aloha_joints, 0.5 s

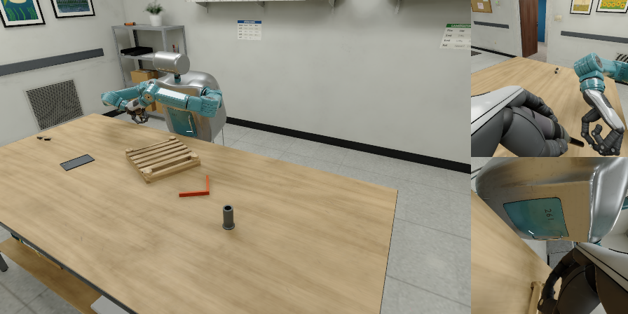R joints 86 58 -60 126 131 -67 -94, 398 -97 113, 19 56 -81, -81 55 20, 0, tips 18 40 106, 19 53 108, 6 45 63. L joints 119 34 -80 101 123 -56 34, 478 -25 225, -54 -42 -73, -67 74 8, 25, tips 19 -27 123, 23 -68 124, 6 -67 123. Torso joints 110. Base. Camera 1487 1180 761, -75 -45 -49, -50 87 -2
[2.083, 0.590, -1.401, 1.765, 2.142, -0.983, 0.598, 0.26, 0.019, -0.027, 0.123, 0.023, -0.068, 0.124, 0.006, -0.067, 0.123, 1.502, 1.015, -1.040, 2.194, 2.283, -1.166, -1.639, 0.00, 0.018, 0.040, 0.106, 0.019, 0.053, 0.108, 0.006, 0.045, 0.063, 0.110, 0.000, 0.000, 0.000]

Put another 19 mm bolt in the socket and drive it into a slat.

[2.074, 0.585, -1.407, 1.783, 2.128, -0.960, 0.615, 0.10, 0.020, -0.059, 0.110, 0.021, -0.051, 0.119, 0.006, -0.053, 0.117, 1.501, 1.015, -1.041, 2.193, 2.283, -1.167, -1.641, 0.00, 0.018, 0.044, 0.104, 0.020, 0.049, 0.105, 0.006, 0.044, 0.063, 0.110, 0.000, 0.000, 0.000]
